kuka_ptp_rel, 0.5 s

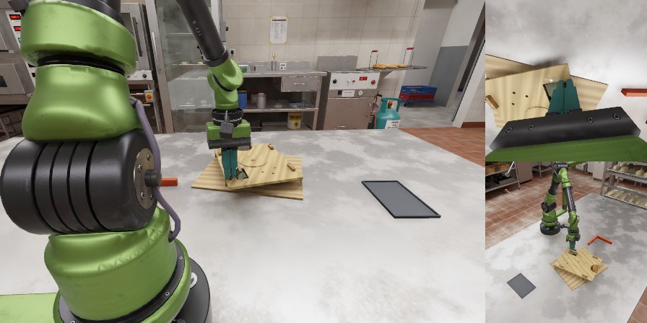R joints -2 19 -23 125 0 44 -51, 316 -104 57, 0 0 -100, -20 98 0, 5. Camera -174 -122 314, 90 -2 -43, -3 -100 -1

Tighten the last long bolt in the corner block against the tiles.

PTP_REL {A1 -0.31, A2 0.03, A3 -0.54, A4 0.07, A5 0.84, A6 0.10, A7 2.63}
GRIP(0.0)
